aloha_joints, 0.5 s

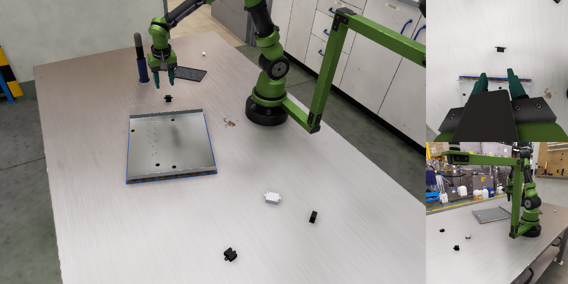R joints 10 19 -20 109 -16 59 49, 343 -201 120, -2 -12 -99, -100 6 1, 45. Camera 634 802 752, -33 -66 -67, -90 44 0
[0.173, 0.340, -0.349, 1.895, -0.272, 1.032, 0.853, 0.48]

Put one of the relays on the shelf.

[0.218, 0.464, -0.408, 1.930, -0.162, 0.870, 1.054, 0.48]
